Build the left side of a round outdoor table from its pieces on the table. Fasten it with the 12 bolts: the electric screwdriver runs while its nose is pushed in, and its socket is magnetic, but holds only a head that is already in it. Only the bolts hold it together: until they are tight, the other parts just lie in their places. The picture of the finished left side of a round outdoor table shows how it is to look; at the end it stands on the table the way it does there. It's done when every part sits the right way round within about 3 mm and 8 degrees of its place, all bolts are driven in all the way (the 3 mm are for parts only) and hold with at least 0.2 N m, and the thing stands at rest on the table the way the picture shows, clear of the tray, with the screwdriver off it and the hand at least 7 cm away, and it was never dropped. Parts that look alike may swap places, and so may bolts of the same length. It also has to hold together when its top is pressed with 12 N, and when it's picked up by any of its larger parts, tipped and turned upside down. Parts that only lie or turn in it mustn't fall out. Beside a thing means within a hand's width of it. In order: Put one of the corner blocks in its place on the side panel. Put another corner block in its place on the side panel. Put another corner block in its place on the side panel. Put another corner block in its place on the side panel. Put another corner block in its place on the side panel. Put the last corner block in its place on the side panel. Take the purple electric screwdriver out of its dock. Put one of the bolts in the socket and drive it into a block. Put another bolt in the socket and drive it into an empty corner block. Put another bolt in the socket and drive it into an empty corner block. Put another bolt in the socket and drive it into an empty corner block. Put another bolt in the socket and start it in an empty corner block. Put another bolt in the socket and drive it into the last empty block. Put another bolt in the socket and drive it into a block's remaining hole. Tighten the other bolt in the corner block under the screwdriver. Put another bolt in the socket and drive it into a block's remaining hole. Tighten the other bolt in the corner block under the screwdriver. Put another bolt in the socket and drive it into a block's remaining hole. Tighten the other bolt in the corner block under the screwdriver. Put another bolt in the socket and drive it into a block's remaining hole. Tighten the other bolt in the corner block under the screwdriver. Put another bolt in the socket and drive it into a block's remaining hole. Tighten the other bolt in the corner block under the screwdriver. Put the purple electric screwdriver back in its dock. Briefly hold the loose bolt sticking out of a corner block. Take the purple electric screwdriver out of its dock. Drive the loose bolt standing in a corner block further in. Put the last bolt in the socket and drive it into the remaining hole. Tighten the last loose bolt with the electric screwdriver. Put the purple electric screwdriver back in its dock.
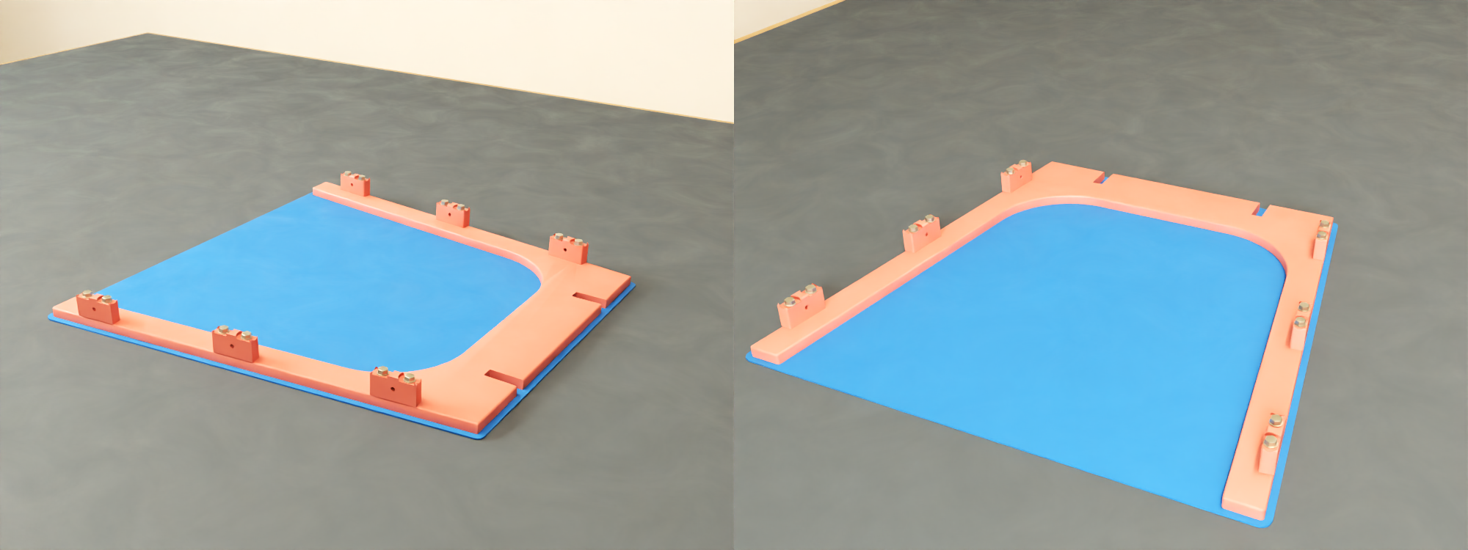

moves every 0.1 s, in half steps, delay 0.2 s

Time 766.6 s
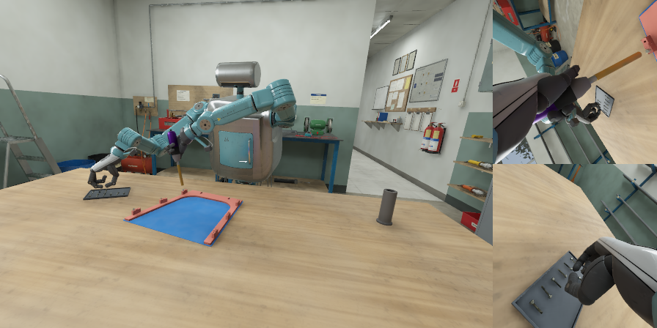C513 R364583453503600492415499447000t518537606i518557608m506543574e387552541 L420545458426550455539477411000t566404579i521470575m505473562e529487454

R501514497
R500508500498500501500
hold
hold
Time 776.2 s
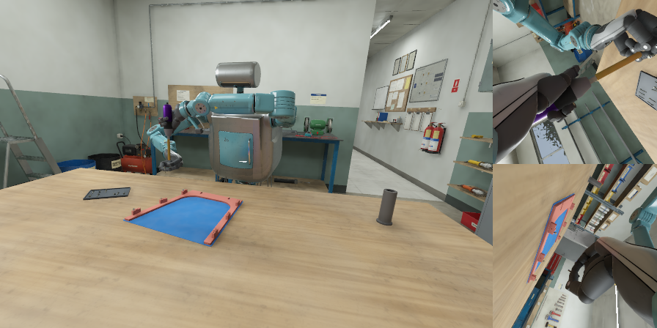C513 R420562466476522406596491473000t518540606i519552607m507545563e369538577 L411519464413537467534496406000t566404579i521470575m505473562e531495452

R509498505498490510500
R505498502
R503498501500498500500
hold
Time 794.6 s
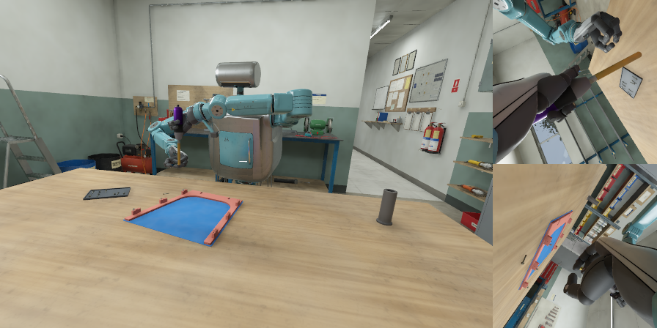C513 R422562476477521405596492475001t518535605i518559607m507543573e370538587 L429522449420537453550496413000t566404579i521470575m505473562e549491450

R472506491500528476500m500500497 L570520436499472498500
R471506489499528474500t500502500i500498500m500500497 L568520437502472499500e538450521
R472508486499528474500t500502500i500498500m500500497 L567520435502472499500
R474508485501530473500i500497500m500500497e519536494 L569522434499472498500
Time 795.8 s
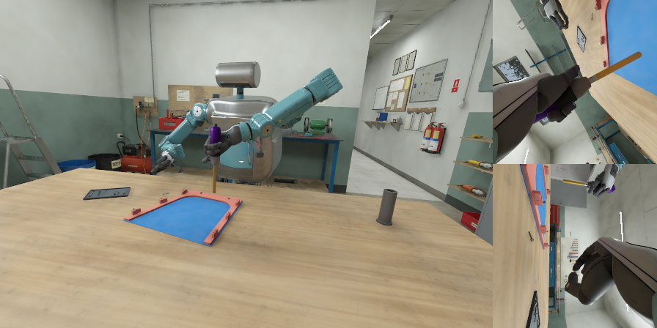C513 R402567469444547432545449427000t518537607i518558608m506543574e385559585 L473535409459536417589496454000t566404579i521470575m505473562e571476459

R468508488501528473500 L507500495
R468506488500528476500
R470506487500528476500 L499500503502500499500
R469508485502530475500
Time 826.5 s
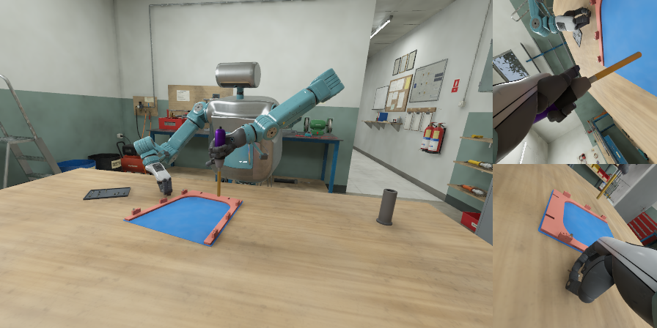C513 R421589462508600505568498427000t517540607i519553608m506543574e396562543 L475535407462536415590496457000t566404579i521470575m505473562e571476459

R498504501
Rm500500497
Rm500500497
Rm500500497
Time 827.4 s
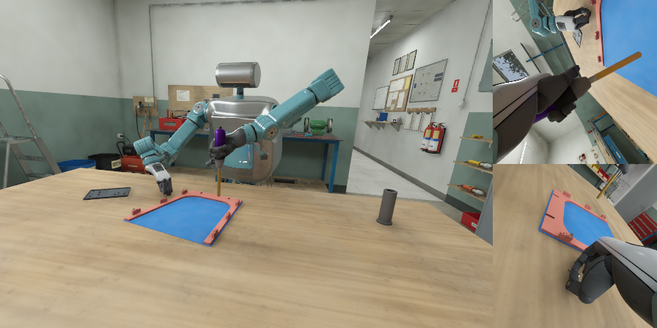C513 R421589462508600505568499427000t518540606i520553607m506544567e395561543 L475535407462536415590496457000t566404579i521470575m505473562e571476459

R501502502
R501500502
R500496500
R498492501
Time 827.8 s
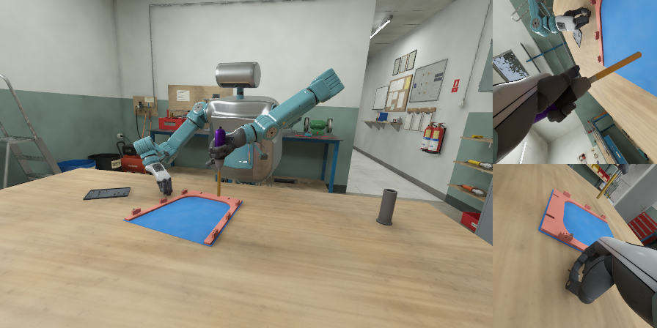C513 R421589462507600505568499427000t518540606i520553607m506544567e395561543 L475535407462536415590496457000t566404579i521470575m505473562e571476459

R498488501t500503499
R500486500
R502488499
R500492500m500500499
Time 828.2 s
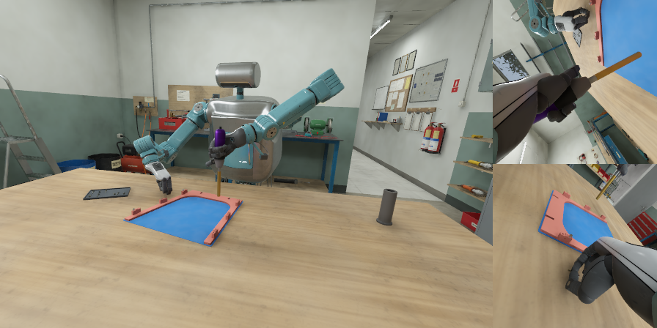C513 R421587462507600505568499427000t518540606i519553608m506544567e394560543 L475535407462536415590496457000t566404579i521470575m505473562e571476459

hold
Ri500497498
hold
hold
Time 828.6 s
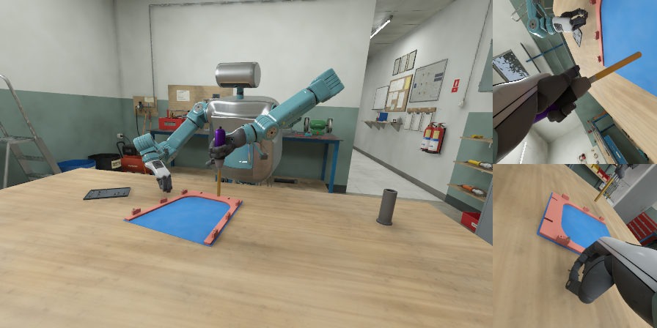C513 R421586462507600505568499427000t518540606i519553608m506544567e394560542 L475535407462536415590496457000t566404579i521470575m505473562e571476459

Rt501504498i501496498m500501499
hold
Ri501495497m500501498
Rm500500498
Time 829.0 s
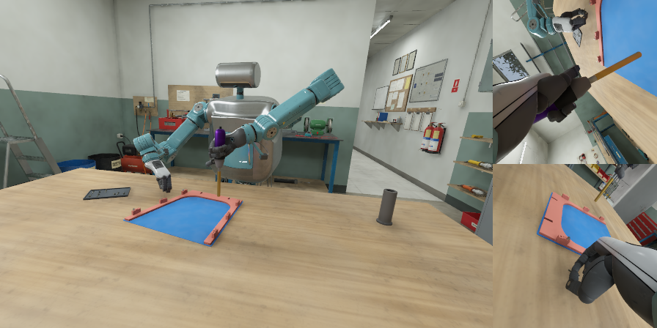C513 R421586462507600505568499427000t518540606i519553608m506544566e394560542 L475535407462536415590496457000t566404579i521470575m505473562e571476459

Rm500500498
Rt500505497
R501496502 L495494504
R500490500 L489488509502504499500
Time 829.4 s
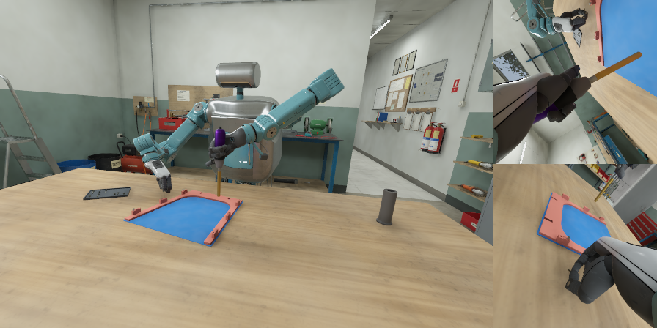C513 R421586462507600505568499427000t518540606i519553608m506545564e394560542 L475535407462536415590496457000t566404579i521470575m505473562e571476459

R500478500496498502500 L478478519502508499500
R503466503493496503500 L468470527500512500500
R504456505485494506500 L453468543500518500500
R503450507481492511500m500501499 L444470556502522499500
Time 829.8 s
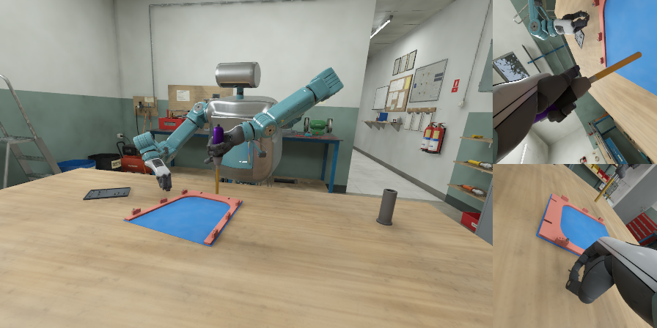C513 R421583462507600504569498428000t518541606i519553608m506545563e393559542 L471532410458536417589496454000t566404579i521470575m505473562e570474460

R503448507475490513500 L436476563502524499500
R503448507472488515500 L428484565500526500500
R504458509470488516500 L426488566500528500500
R504468509469488518500t500505498 L428488565502528499500
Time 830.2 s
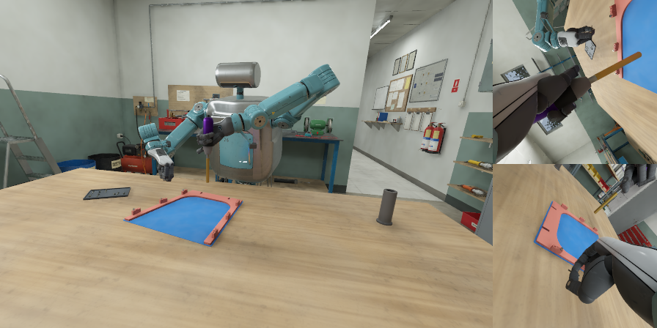C513 R422572463498599488574493433000t518541606i519553608m506545563e390558545 L458527422445536425580496440000t566404579i521470575m505473562e564473459

R504478509469488518500 L430484564502526499500
R503488507468486516500 L430482564500526500500
R503496507468486516500 L429480567500528500500
R506500508470488516500 L428478565503528501500
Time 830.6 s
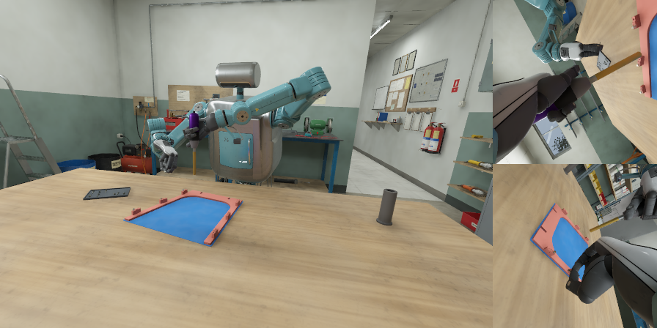C513 R422565463488593464581489442000t518541606i519553608m506546562e388559551 L442524436432537437567496426000t566404579i521470575m505473562e555477455

R504502509470488516500 L428474565503526501500e447538484
R502504510468486516500e502514549 L429472567500526500500
R500506509469486518500 L430474564500526500500
R502502510469488518500 L437480556500522500500
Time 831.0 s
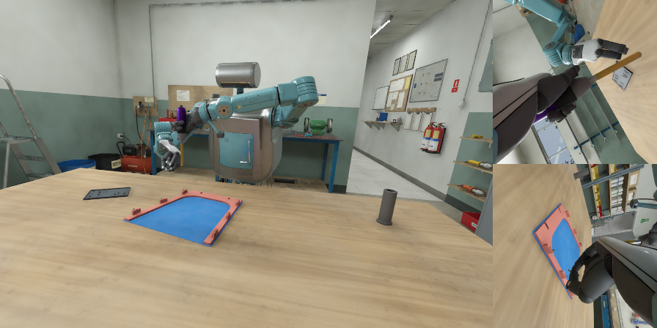C513 R423565464482580443587487453000t518541606i519553608m506546562e388563561 L426520451421537452551496414000t566404579i521470575m505473562e544485452

R504506509468488516500 L451498542502518499500
R502504505468488516500 L465502529500514500500
R503502507468488516500 L480506520500508500500
R504500509468486516500 L493508510
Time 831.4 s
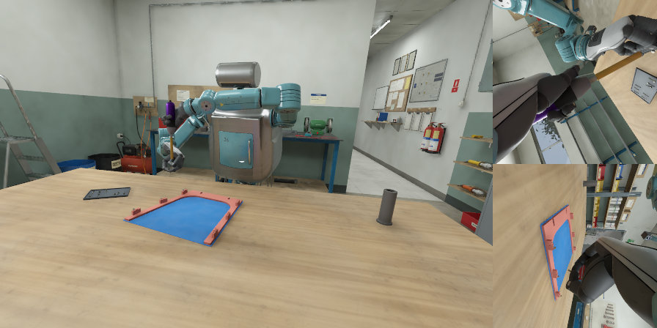C513 R423565465479561424593489465000t518541606i519553608m506546562e388564572 L413517462414537464537496407000t566404579i521470575m505473562e533492452

R501498508468486516500 L498508501
R499496507469488518500
R499494507472490517500
R501494506475490513500
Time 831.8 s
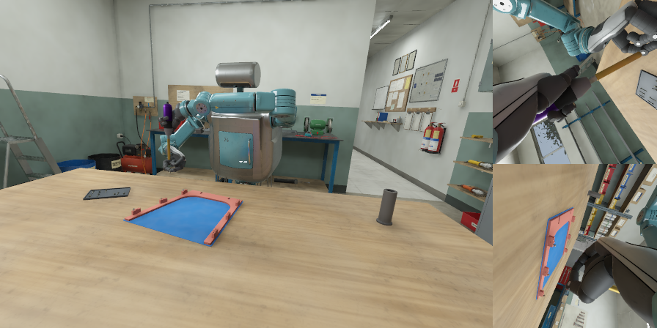C513 R423564466481539410597494476000t518541606i519553608m506546562e385561580 L411518464413536466535496406000t566404579i521470575m505473562e531494452

R501494502480490509500
R501496502485494506500
hold
hold
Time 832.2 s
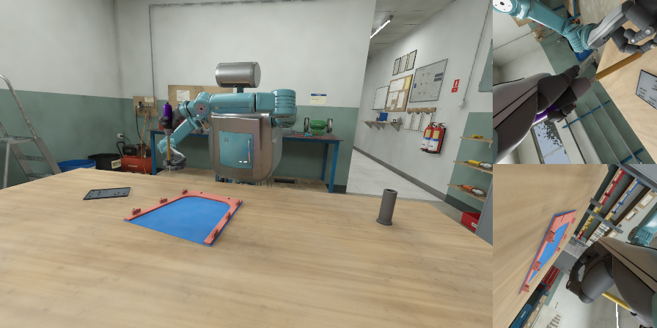C513 R423562467484521404599499484000t518541606i519553608m506546562e381556583 L411518464413536466535496406000t566404579i521470575m505473562e531494451

hold
R500500500501500502500i501494497
hold
hold
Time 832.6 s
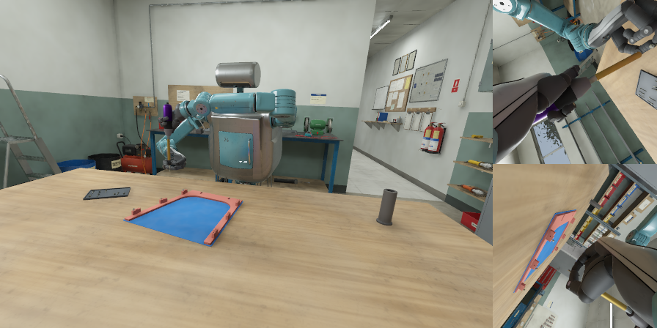C513 R424562467484519403599500484000t518541606i519553608m506546562e381556583 L411518464413536466535496406000t566404579i521470575m505473562e531494451

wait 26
Ri501495496
hold
hold
hold
Ri501494496
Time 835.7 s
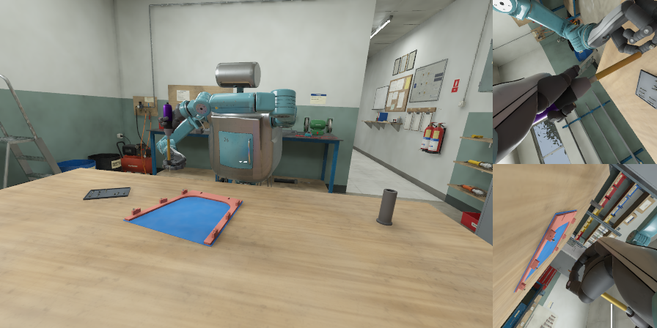C513 R424562467484520403599501484000t518541606i519553608m506546562e381556583 L411518464413536466535496406000t566404579i521470575m505473562e531494451

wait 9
L501500502499504498500
L500502504500512500500
L499504507502518499500
L498506510501524497500
L498506510499522498500
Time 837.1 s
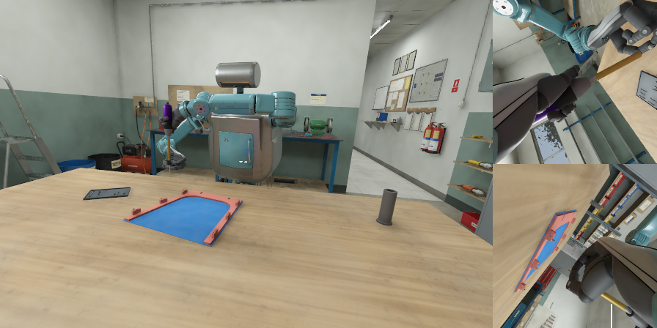C513 R424562467484520403599501484000t518541606i519553608m506546562e381556583 L411519465411536471529496405000t566404579i521470575m505473562e530500451

L499508507500512500500
L501508502
Rt500504498 L501508502
L500504500
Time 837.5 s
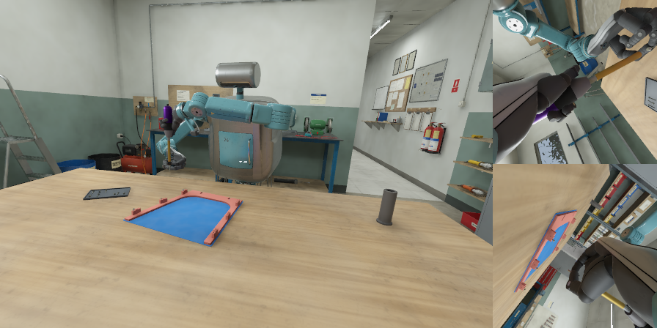C513 R424562467484520403599501484000t518541606i519553608m506546562e381556583 L411521466409537482518496402000t566404579i521470575m505473562e528506451

hold
hold
hold
hold
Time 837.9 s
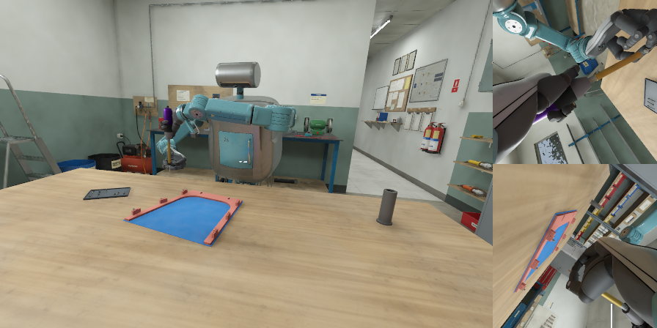C513 R424562467484520403599501484000t518541606i519553608m506546562e381556583 L411522466409536482518496402000t566404579i521470575m505473562e528506451

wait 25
Rt501504498
hold
hold
hold
hold
hold
hold
hold
hold
hold
hold
hold
hold
hold
hold
hold
L502500499
L503502497
L505504496
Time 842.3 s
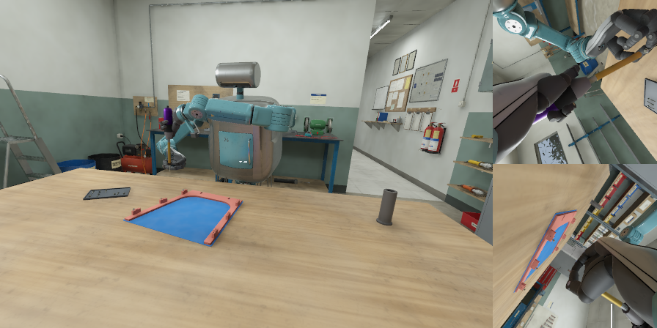C513 R424562467484520403599501484000t518541606i519553608m506546562e381556583 L411522466409536482518496402000t566404579i521470575m505473562e528506451

R500498500 L504504498e502498499
L500504500
L500504500
hold
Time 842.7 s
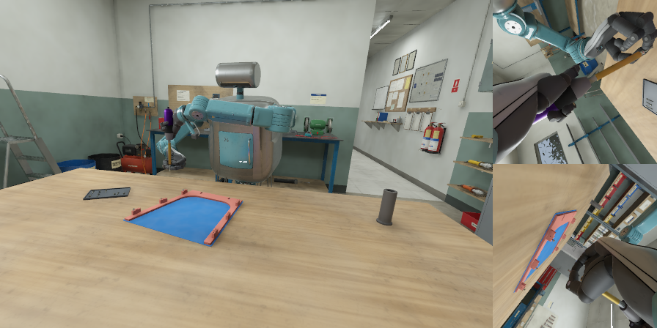C513 R424561467484520403599501484000t518541606i519553608m506546562e381556583 L411523466409536482518496402000t566404579i521470575m505473562e529507451

L502502499
L500502500
L500502500
L501502502
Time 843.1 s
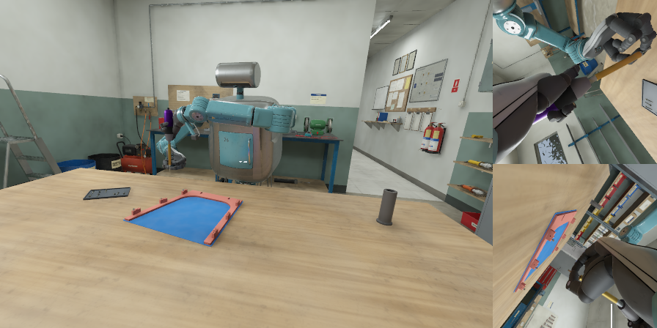C513 R424561467484520403599501484000t518541606i519553608m506546562e381556583 L411524466409536482518496402000t566404579i521470575m505473562e529507451

L501500502
hold
L500500500
hold
L498500501
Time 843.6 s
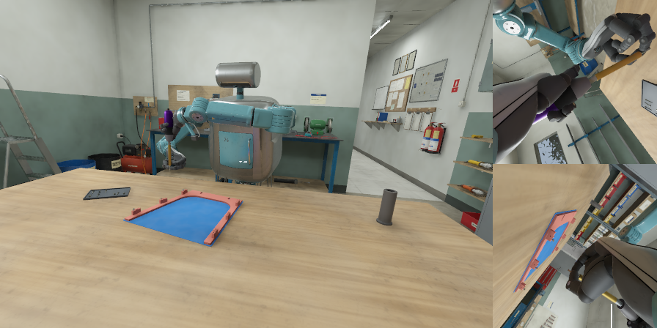C513 R424561467484520403599501484000t518541606i519553608m506546562e381556583 L411524466409536482518496402000t566404579i521470575m505473562e529508451

L498500501
L500502500
Rt500504498 L500498500
L502498499
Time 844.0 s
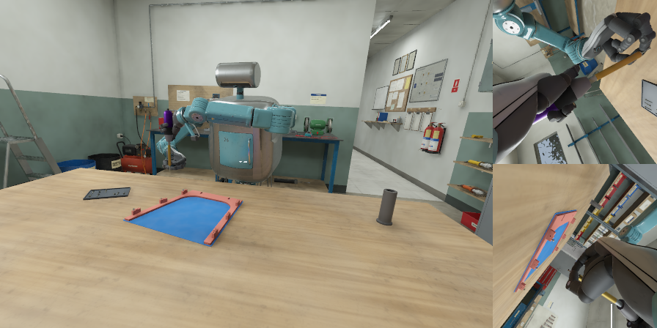C513 R423561467484520403599501484000t518541606i519553608m506546562e381556583 L411525466409537482518496402000t566404579i521470575m505473562e528508451

hold
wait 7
L501496502500502500500
hold
L500496500
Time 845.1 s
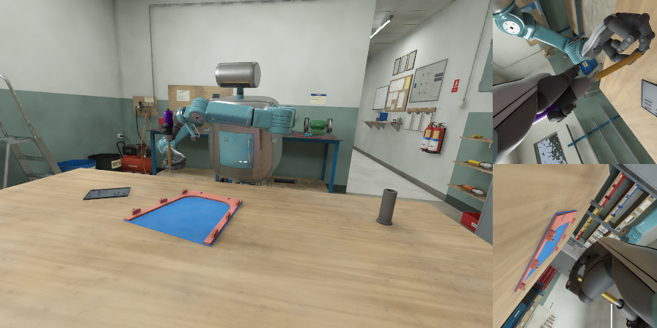C513 R424561467484519403599501484000t518541606i519553608m506546562e381556583 L411524466409536482518496402000t566404579i521470575m505473562e529508451

hold
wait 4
Ri502494495
hold
Rt499503499
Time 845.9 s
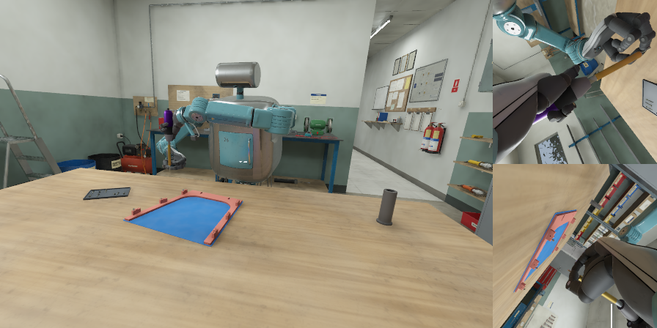C513 R424561467484520403599501484000t518541606i519553608m506546562e381556583 L411524466408536483517496402000t566404579i521470575m505473562e528508451

Ri500494496
Rt500504499 L500500500501500497500
L502502499
L502502499499494498500
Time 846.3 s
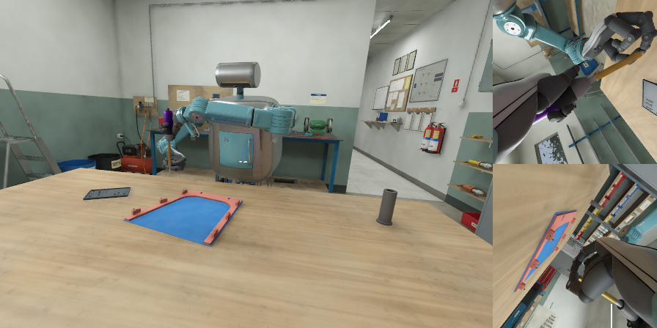C513 R424561467484520403599501484000t517540606i521553608m506546562e381556583 L411524466408536483517496402000t566404579i521470575m505473562e528508451

L503502497499490498500
L503500497499486498500
L504500498502488499500
L502498504500502500500
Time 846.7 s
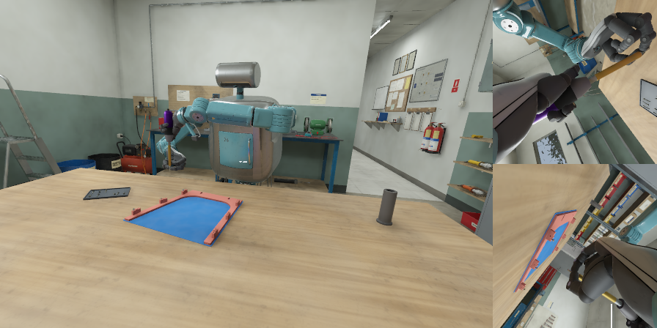C513 R424561467484520403599501484000t517541606i520553608m506546562e381556583 L412525465410537478522496403000t566404579i521470575m505473562e530506451

L499500507500516500500
Rt501504498 L497500508502522499500
L497500508502522499500
L498498505500518500500
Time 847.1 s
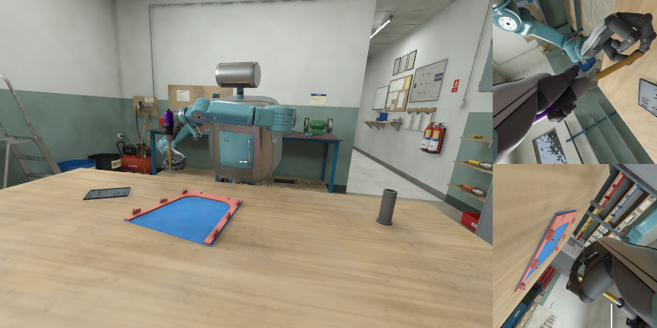C513 R424561467484520403599501484000t517541606i520553608m506546562e381556583 L412525466409537482518496402000t566404579i521470575m505473562e528509451

L499498503499512498500
L502500499499500498500
L502498499500492500500
L502498499500492500500
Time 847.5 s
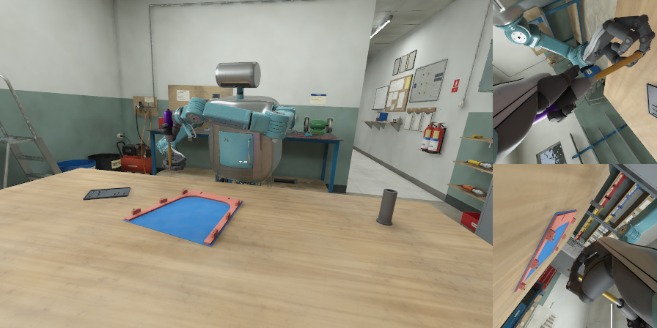C513 R423561467484520403599501484000t517541606i520553608m506546562e381556583 L411525467407537492507496400000t566404579i521470575m505473562e526512452

Rt501504498
Rt502504498 L499496498
hold
hold
